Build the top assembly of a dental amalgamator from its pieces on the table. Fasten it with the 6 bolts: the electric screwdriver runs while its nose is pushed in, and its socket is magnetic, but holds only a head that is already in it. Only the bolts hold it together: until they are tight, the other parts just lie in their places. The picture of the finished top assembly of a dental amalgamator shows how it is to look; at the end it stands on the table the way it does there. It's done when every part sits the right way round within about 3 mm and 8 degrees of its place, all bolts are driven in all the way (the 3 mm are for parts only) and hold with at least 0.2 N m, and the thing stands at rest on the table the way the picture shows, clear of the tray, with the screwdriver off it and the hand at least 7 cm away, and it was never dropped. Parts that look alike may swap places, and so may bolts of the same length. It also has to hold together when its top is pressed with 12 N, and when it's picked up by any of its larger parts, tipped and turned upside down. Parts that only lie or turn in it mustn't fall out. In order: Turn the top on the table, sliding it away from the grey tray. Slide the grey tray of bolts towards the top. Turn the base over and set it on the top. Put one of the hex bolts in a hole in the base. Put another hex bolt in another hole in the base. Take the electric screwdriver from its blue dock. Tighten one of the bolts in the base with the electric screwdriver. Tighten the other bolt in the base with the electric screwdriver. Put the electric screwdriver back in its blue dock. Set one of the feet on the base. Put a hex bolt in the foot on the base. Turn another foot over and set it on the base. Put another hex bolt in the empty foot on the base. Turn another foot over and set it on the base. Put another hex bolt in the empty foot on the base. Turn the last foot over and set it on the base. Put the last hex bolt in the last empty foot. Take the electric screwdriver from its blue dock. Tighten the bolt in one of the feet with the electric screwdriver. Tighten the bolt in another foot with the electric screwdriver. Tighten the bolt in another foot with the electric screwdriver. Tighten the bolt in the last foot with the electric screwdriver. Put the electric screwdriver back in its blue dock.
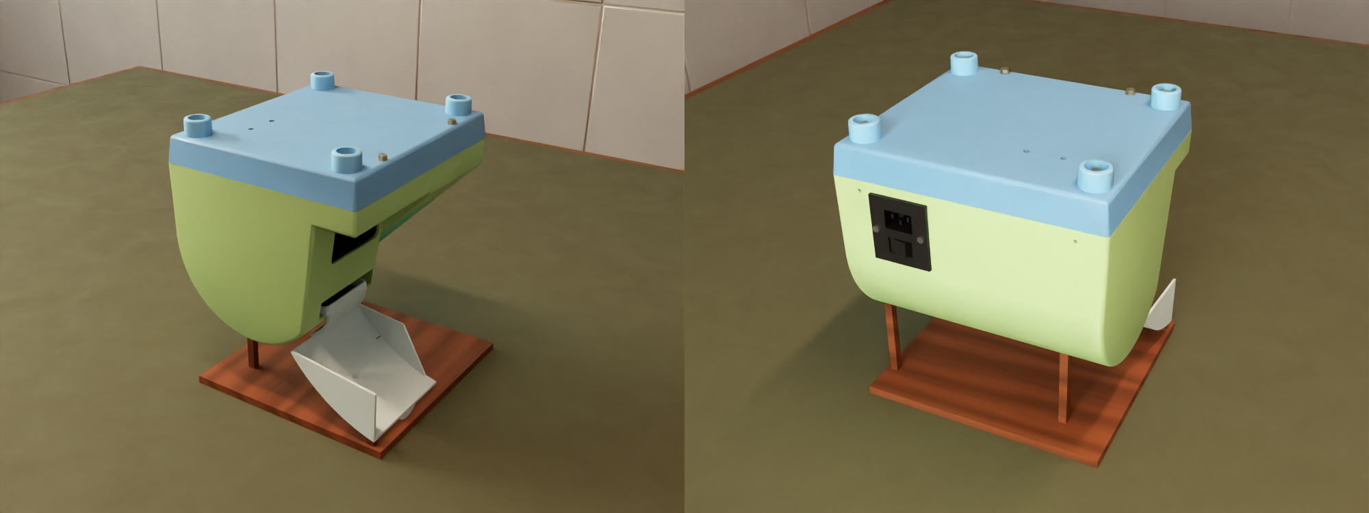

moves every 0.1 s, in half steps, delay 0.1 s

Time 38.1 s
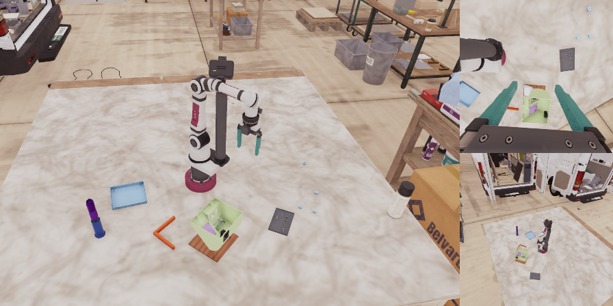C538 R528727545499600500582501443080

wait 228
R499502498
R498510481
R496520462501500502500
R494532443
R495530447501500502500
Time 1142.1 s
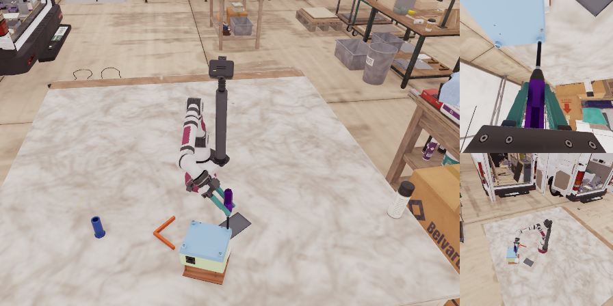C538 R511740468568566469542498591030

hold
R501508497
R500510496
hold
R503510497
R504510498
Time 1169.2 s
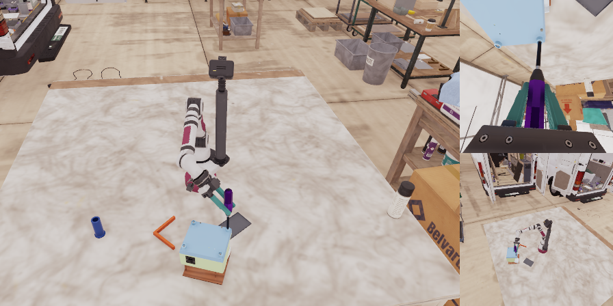C538 R511740469568567469542498591030

R499506498
hold
R500506496
hold
R501506497
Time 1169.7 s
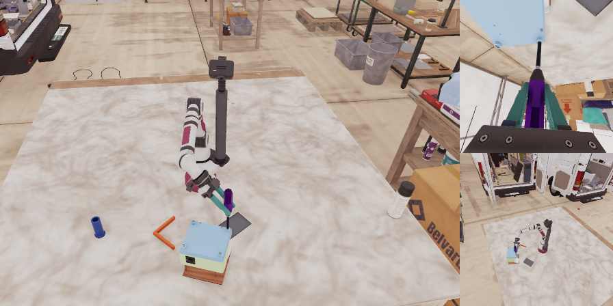C538 R511740468568567470542498591030

R502506499
hold
R502508499
hold
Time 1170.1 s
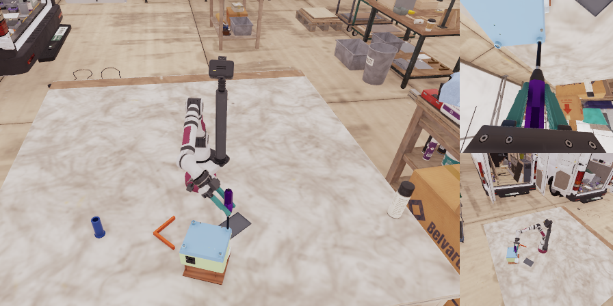C538 R511740468568567470542498591030

R500508500
R499508498
hold
hold
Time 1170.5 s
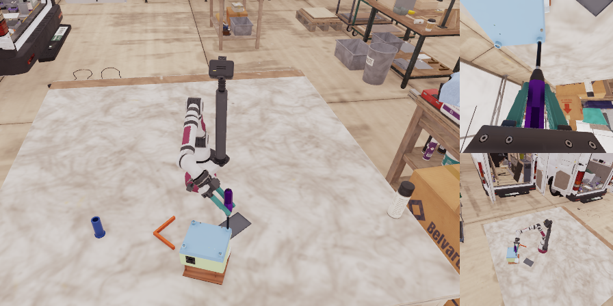C538 R511740469568566469542498591030

hold
R500510496
hold
hold
hold
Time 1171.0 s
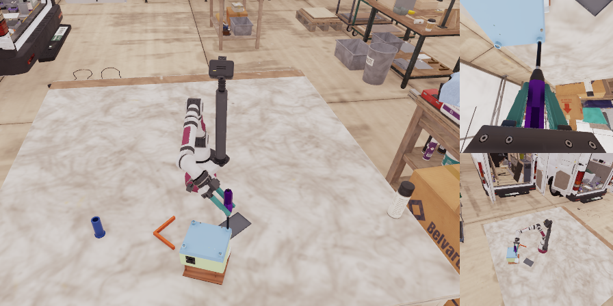C538 R510740468568566470542498591030

hold
hold
hold
hold
R501512497
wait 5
R502514499
hold
hold
hold
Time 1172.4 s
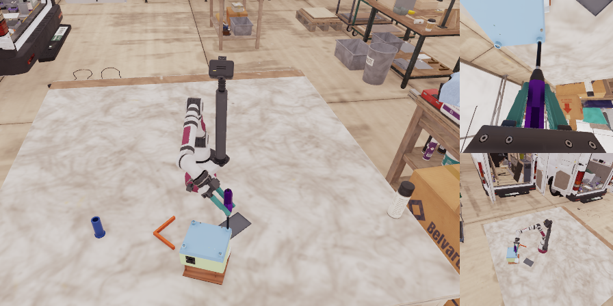C538 R510740469568566469543498590030

hold
hold
R501516497
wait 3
R503518497
hold
R500498500500500500500
hold
R500502500
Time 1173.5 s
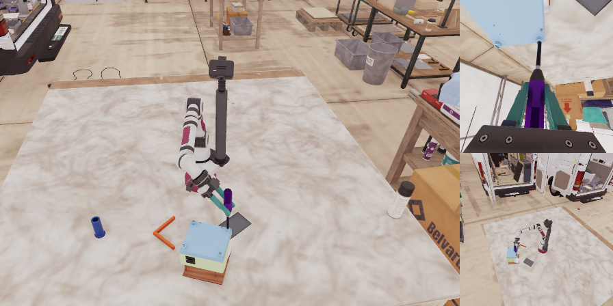C538 R510739469569566470542497590030

hold
hold
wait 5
R502496499
R502488499
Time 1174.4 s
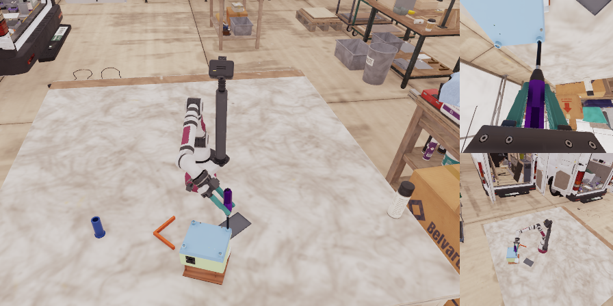C538 R510740469569566470543497590030

R502480499
R500474500
R502476499
R504480498
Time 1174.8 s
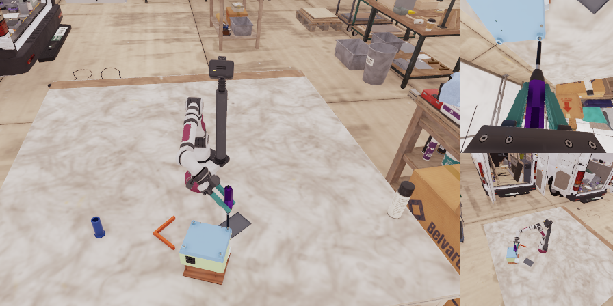C538 R510736468568567469543498590030

R502488499
hold
R500498500
hold
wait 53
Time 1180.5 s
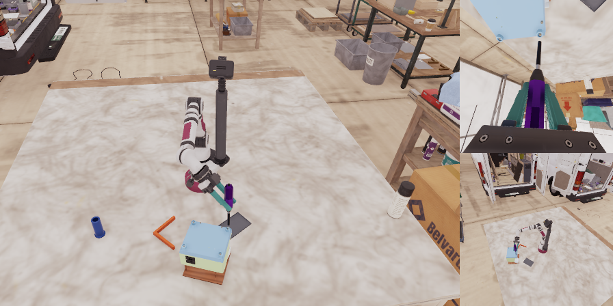C538 R511734468568566469542498591030

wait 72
R500502500498500501500
R500508500499498503500
R498510501500498504500
R499510503
R499506503
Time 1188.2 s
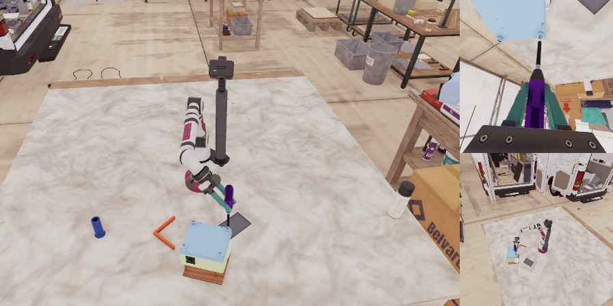C538 R511735468567567470542499591030

hold
hold
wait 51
R501504502
R502514504
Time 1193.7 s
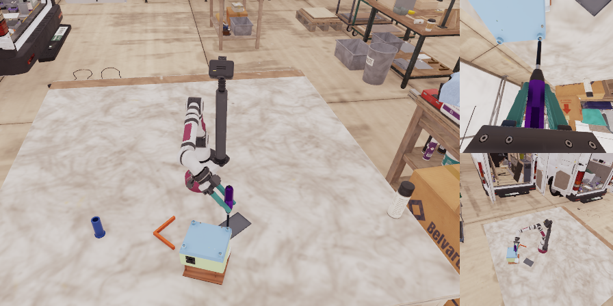C538 R511736469567568470542499591030

R500514504
R499508503
R500504500
R500504500
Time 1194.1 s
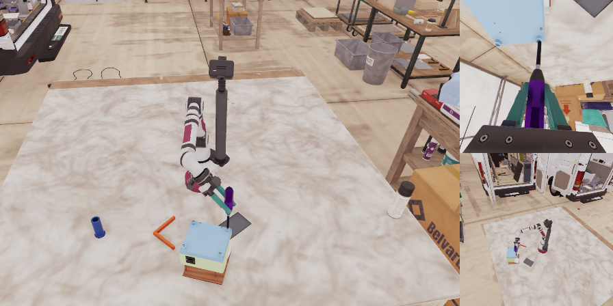C538 R511739469567568470542499591030

hold
hold
hold
hold
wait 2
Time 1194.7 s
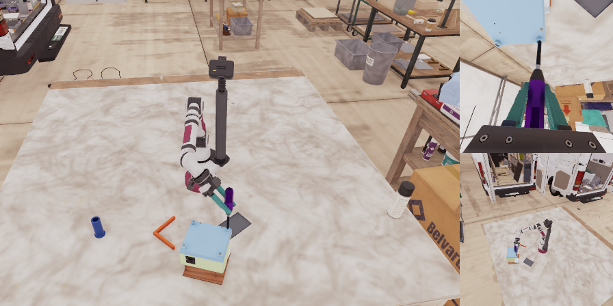C538 R511739469567567469542500591030

hold
hold
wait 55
R500500500
R499500498
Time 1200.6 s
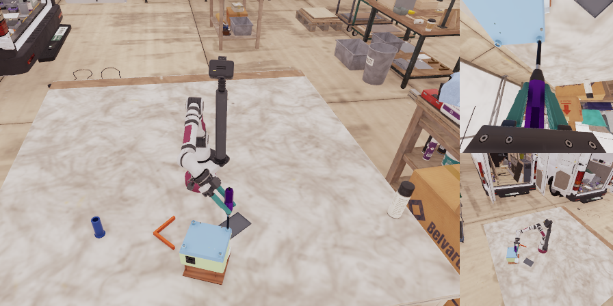C538 R511739469567567469542500591030

hold
R499500498
R501500497
R500500496
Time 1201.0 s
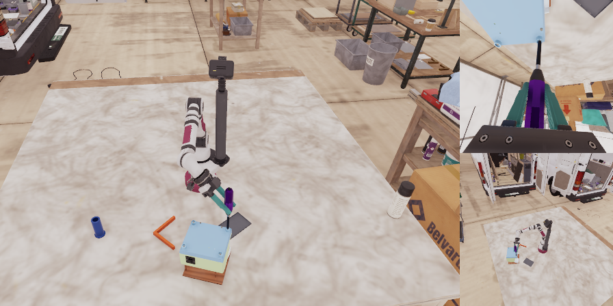C538 R511739469567568470542499591030

hold
hold
hold
hold
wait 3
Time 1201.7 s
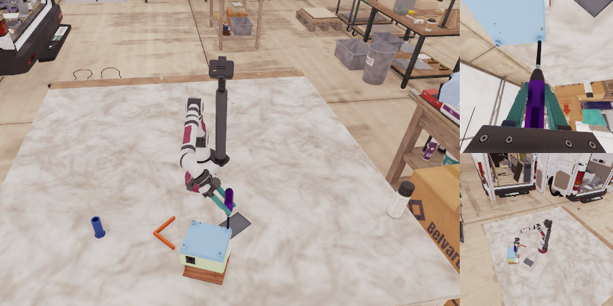C538 R511739468567568470542499591030

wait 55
R499500498
hold
hold
R499500498
hold
hold
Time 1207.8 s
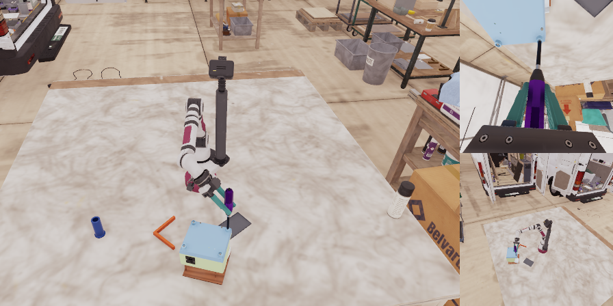C538 R511739468567568470542498591030

hold
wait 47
R499500498
hold
hold
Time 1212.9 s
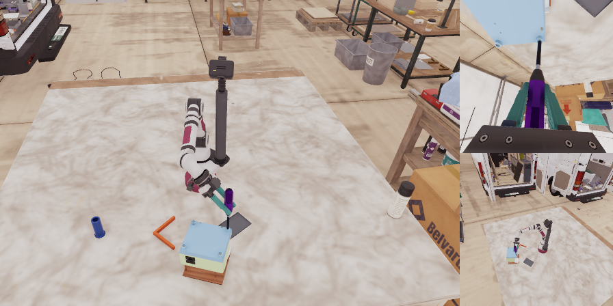C538 R511739468567568470542498591030

hold
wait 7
R499502498
R499506498
R500508500
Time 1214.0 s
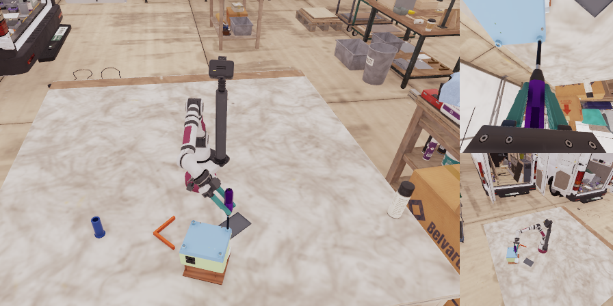C538 R511739468567568470542498591030

R500510500
R502510499
hold
R500506500
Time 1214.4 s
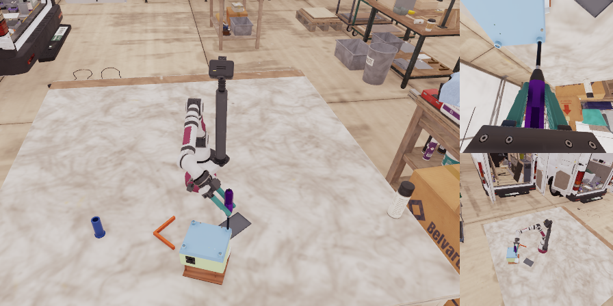C538 R511740468567567470542499591030

R500506500
R501508497
hold
hold
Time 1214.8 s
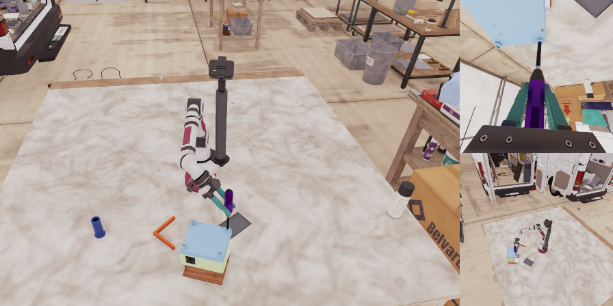C538 R511741468567568470542499591030

hold
R502506499
hold
hold
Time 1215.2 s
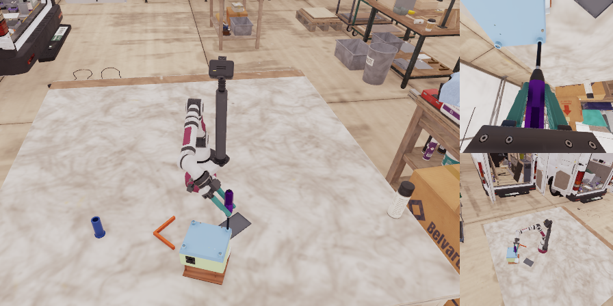C538 R511741468567568470542499591030

R501506502
hold
R500506500
hold
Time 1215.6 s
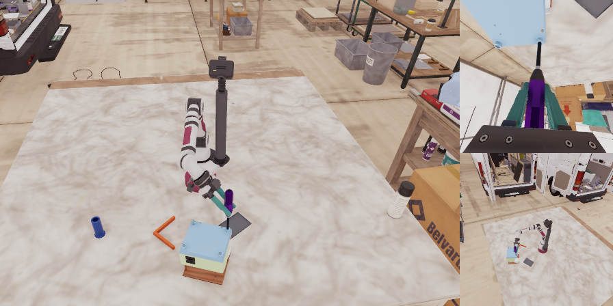C538 R511741468567567469542500591030

R499506498
R498506496
R500506496
R501506497
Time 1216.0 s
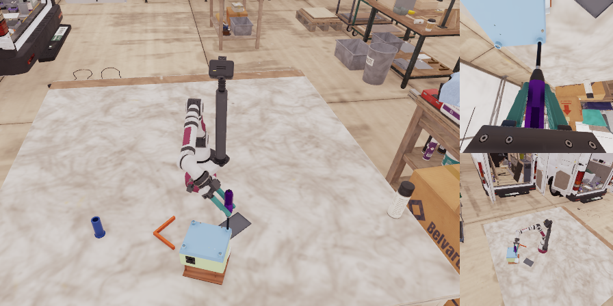C538 R511741468568567470542499591030

R502506499
R502506499
R502506499
hold
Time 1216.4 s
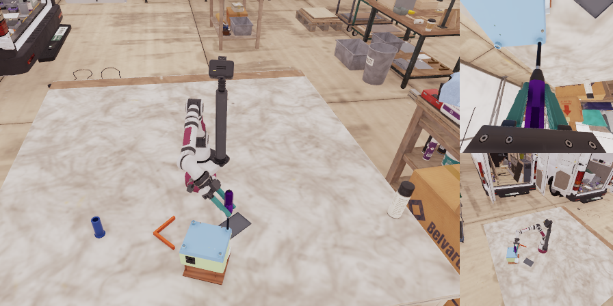C538 R511741468567568470542499591030

hold
R500506500
hold
hold
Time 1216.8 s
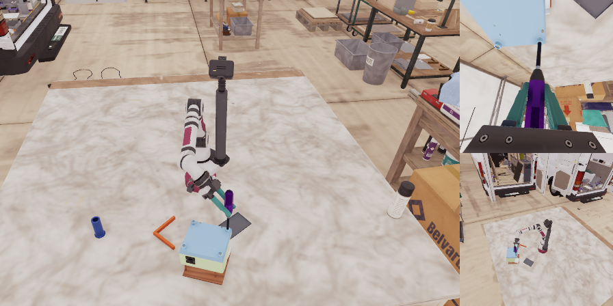C538 R511741468567568470542499591030

hold
R502506499
hold
hold
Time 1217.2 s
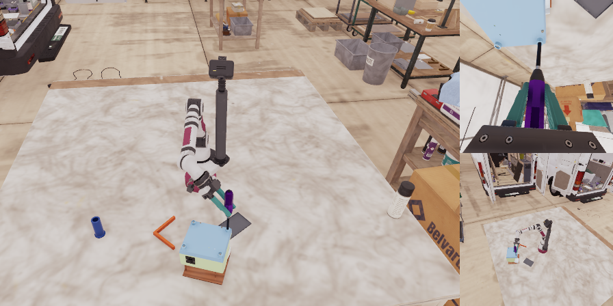C538 R511741468567568470542499591030

hold
R502506499
hold
hold
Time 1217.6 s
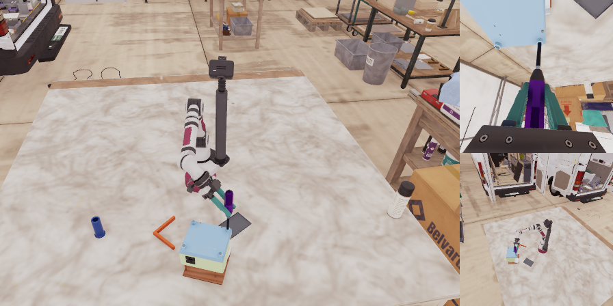C538 R511741468567568470542499591030

hold
R500506500
hold
R501506497
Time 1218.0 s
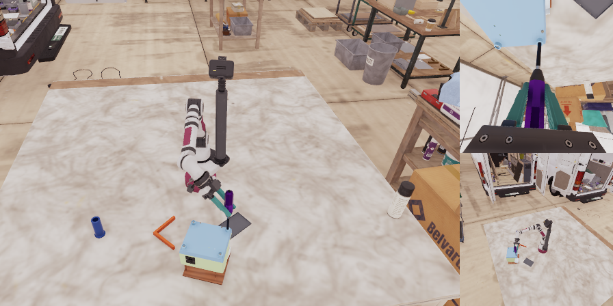C538 R511742468567568470542499591030

hold
hold
hold
R500506500
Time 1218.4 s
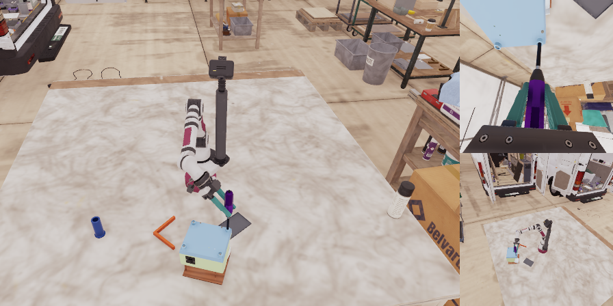C538 R511742468567568470542499591030

hold
hold
hold
hold
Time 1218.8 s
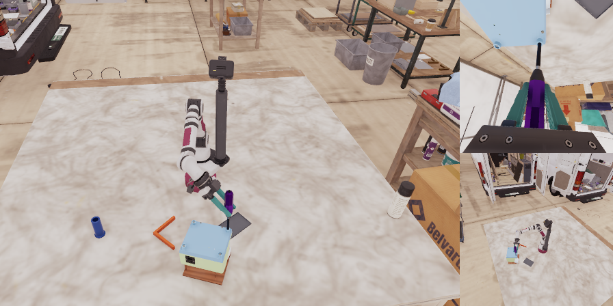C538 R511742468568567470541499591030

hold
hold
hold
hold
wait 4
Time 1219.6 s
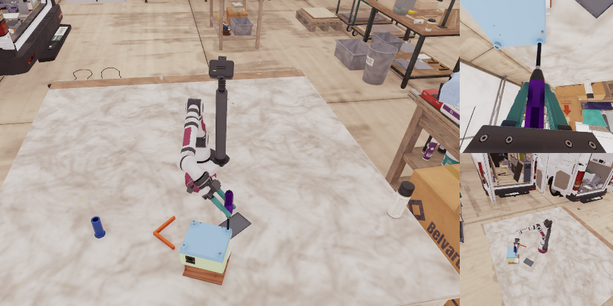C538 R511742468568567470542499591030

R500504500
R502500499
R502496499
hold
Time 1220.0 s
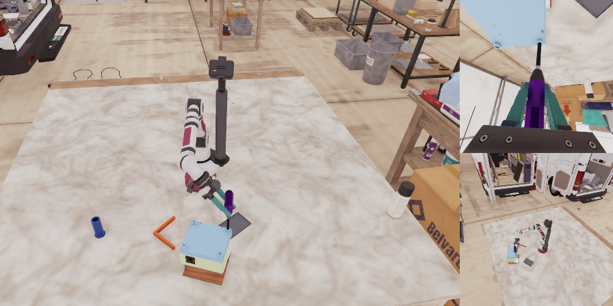C538 R511741468567567470542499591030

R500498500
hold
hold
hold
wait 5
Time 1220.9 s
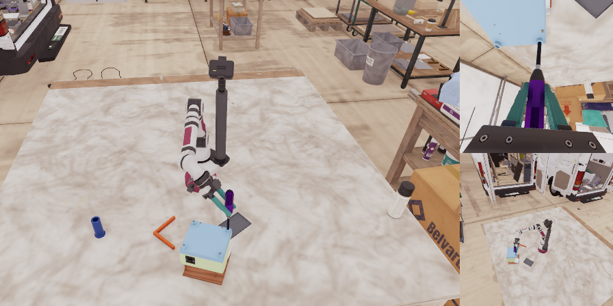C538 R511741468567568470542499591030

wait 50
R501500502497500499500
R502500504496500500500
R501500506494500501500
R502500508492500502500
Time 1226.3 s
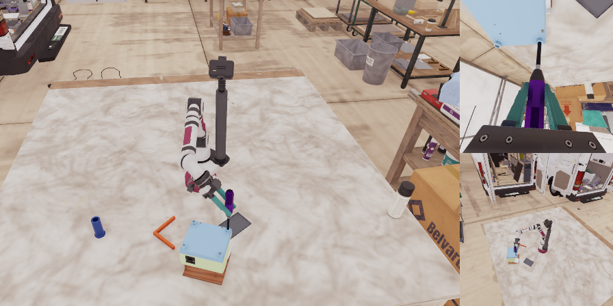C538 R511741468567567469542501591030

R502500510490500502500
R503500512488500503500
R505500515486500504500
R504502518485498505500
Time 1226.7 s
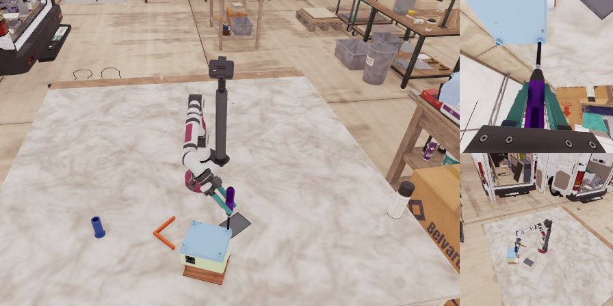C538 R512741470566566463542508590030

R504502518484498503500
R502502519484500503500
R504502518485500505500
R504502518485500505500
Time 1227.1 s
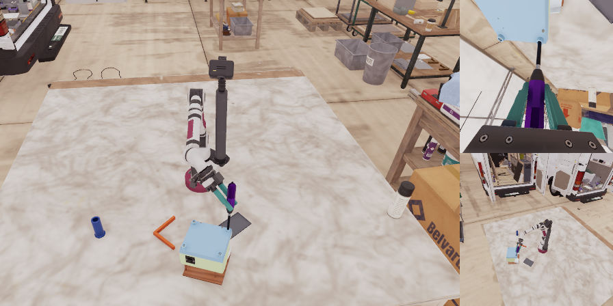C538 R513741474564562455542521588030

R504504518485498505500
R502504519485498507500
R501502517487500506500
R501500513489500505500
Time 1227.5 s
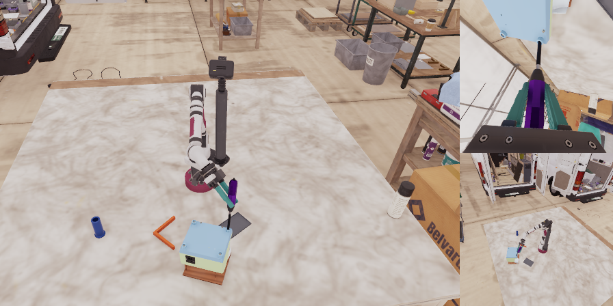C538 R514742478563557447540534585030

R500496509492500506500
R500494504495500504500
R496486500498502501500
R489476496503504497500
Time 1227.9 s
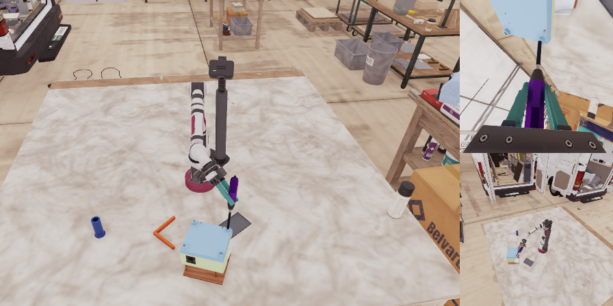C538 R514742480561556444539540583030

R478474490508508490500
R460480485517514484500
R445488481520520482500
R435496479523522483500
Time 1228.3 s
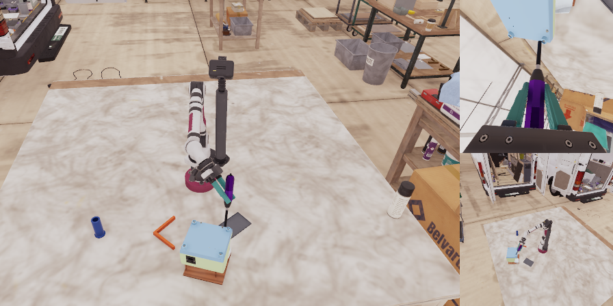C538 R509737478562555444547531582030

R425500480523524483500
R414502480521526484500
R404502478517526488500
R399500476513524494500
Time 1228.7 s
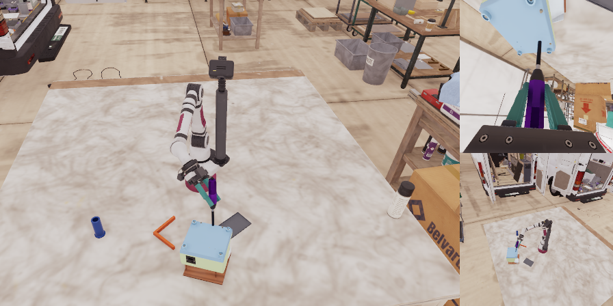C538 R493737474559557443564511576030

R392500477508522498500
R389500478505520502500
R389504483504518505500
R389510489503518507500
